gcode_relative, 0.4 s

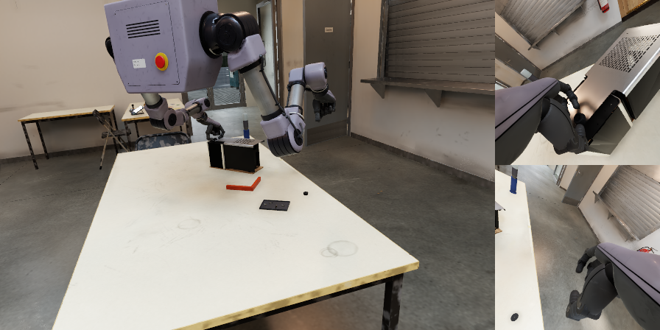R 481 -329 315, 1 0 -100, 100 0 1, 20, tips 15 22 109, 23 70 109, 5 44 74, -11 40 66, -27 38 59. L 622 307 158, 1 0 -100, -93 36 -1, 17, tips 16 -24 109, 23 -68 110, 5 -44 74, -11 -40 66, -27 -38 59. Base. Camera -776 -701 591, 82 48 -33, 48 -87 -7

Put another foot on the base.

T1 G91 G1 X0.0 Y0.0 Z0.0 A0.0 B0.0 C0.0 S20.0
T2 G91 G1 X3.5 Y4.0 Z19.4 A0.0 B0.0 C0.0 S19.7
T2 M100 (thumb) 0.1 2.2 0.0
T2 M100 (index) -0.2 -1.9 0.0
